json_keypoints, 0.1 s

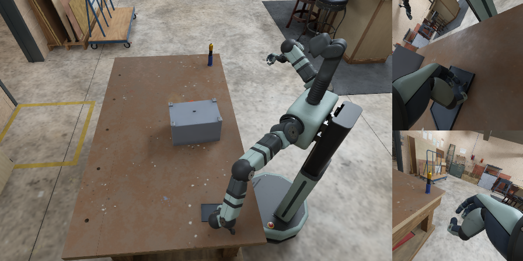R 523 -478 251, 52 27 -81, 68 -71 20, 5, tips 14 26 91, 15 52 92, 5 36 62, -8 34 55. L 123 564 7, 0 0 -100, -31 95 0, 2, tips 15 -29 90, 15 -50 92, 5 -37 62, -9 -34 56. Base. Camera -102 1038 1251, 43 -50 -75, -76 -65 0
{"right": {"points": [459.9, -510.6, 347.6, 513.9, -468.9, 248.1, 531.2, -486.8, 253.2], "thumb": [14.5, 26.3, 90.6], "index": [15.1, 52.3, 91.7], "middle": [5.4, 36.2, 62.4], "ring": [-8.2, 33.7, 55.3]}, "left": {"points": [123.3, 564.5, 126.8, 119.6, 575.0, 6.8, 126.4, 553.8, 6.8], "thumb": [14.9, -28.5, 90.3], "index": [15.0, -50.1, 91.9], "middle": [5.2, -36.7, 62.0], "ring": [-8.5, -33.8, 55.6]}, "base": [0.0, 0.0, 0.000]}

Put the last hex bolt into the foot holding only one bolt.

{"right": {"points": [459.9, -510.8, 347.6, 514.1, -469.2, 248.2, 531.0, -486.7, 253.1], "thumb": [14.6, 26.8, 90.6], "middle": [5.4, 36.2, 62.5], "ring": [-8.2, 33.6, 54.6]}, "left": {"points": [123.1, 565.0, 125.3, 119.4, 575.4, 5.3, 126.2, 554.3, 5.3], "thumb": [14.9, -28.4, 90.4], "index": [14.9, -50.1, 91.9], "middle": [4.8, -36.8, 61.4], "ring": [-8.7, -33.8, 55.2]}, "base": [0.0, -0.2, 0.000]}
